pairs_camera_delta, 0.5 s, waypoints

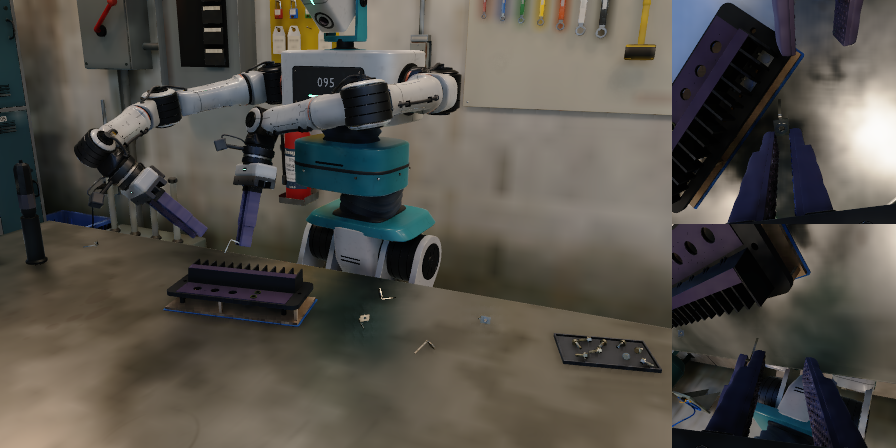R -300 13 1241, 68 63 38, -53 7 84, 38. L -200 36 1254, -16 99 -1, -49 -7 87, 13. Base. Camera 495, 0 -96 -29

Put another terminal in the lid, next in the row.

R: position x=-85 y=-5 z=+58 rotation rx=-24.4 ry=-28.4 rz=-3.5 grip=+2 | L: position x=+33 y=+1 z=-49 rotation rx=+13.6 ry=-26.7 rz=-8.1 grip=-13 | base forward=+0 left=+0 turn_left=+0.0
